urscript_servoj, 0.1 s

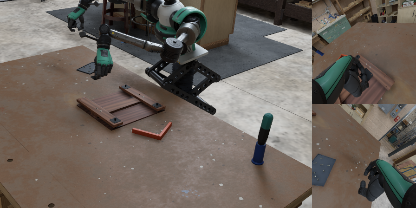R joints 105 66 -78 111 76 -70 32, 573 -231 932, 0 0 -100, 97 26 0, 8, tips 17 31 107, 18 64 108, 6 43 74, -10 40 66, -21 39 59. L joints 92 46 -64 81 38 -106 107, 661 362 905, 22 -4 -97, -14 -99 0, 0, tips 18 -36 106, 19 -54 108, 7 -44 67, -10 -42 59, -21 -40 54. Torso joints 146. Base. Camera 1249 2038 1714, -42 -78 -47, -89 45 5
servoj([1.8324, 1.1566, -1.3542, 1.9312, 1.3262, -1.2150, 0.5507]) # right
rq_move(234) # right
set_thumb([0.017, 0.031, 0.107]) # right
set_index([0.018, 0.064, 0.108]) # right
set_middle([0.006, 0.043, 0.074]) # right
set_ring([-0.010, 0.040, 0.066]) # right
set_little([-0.021, 0.039, 0.059]) # right
servoj([1.6045, 0.8002, -1.1203, 1.4192, 0.6674, -1.8517, 1.8691]) # left
rq_move(255) # left
set_thumb([0.018, -0.036, 0.106]) # left
set_index([0.019, -0.054, 0.108]) # left
set_middle([0.007, -0.044, 0.067]) # left
set_ring([-0.010, -0.042, 0.059]) # left
set_little([-0.021, -0.040, 0.054]) # left
set_torso([0.146])
set_base([0.000, 0.000, 0.0000])

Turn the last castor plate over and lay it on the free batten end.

servoj([1.8345, 1.1524, -1.3545, 1.9333, 1.3229, -1.2194, 0.5561]) # right
set_ring([-0.010, 0.041, 0.066]) # right
set_little([-0.021, 0.039, 0.060]) # right
servoj([1.6024, 0.8050, -1.1187, 1.4204, 0.6693, -1.8479, 1.8678]) # left
set_thumb([0.018, -0.039, 0.105]) # left
set_index([0.020, -0.051, 0.106]) # left
set_middle([0.006, -0.044, 0.066]) # left
set_ring([-0.010, -0.041, 0.060]) # left
set_little([-0.021, -0.040, 0.055]) # left
set_base([0.003, -0.013, -0.0005])
